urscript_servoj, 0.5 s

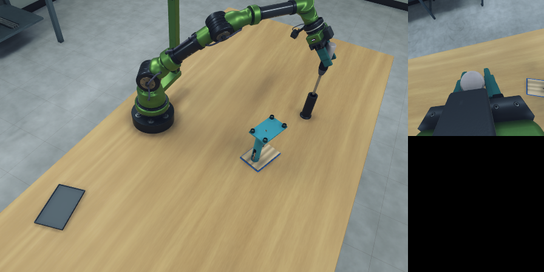R joints -25 45 36 50 -80 80 37, 546 352 1045, 64 0 -76, -2 -100 -2, 37. Camera 613 -773 1724, -30 61 -74, 87 48 4
servoj([-0.4390, 0.7838, 0.6338, 0.8686, -1.4044, 1.3951, 0.6514])
rq_move(154)

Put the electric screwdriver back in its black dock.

servoj([-0.3797, 0.8064, 0.6693, 1.0494, -1.4568, 1.2551, 0.8519])
rq_move(181)
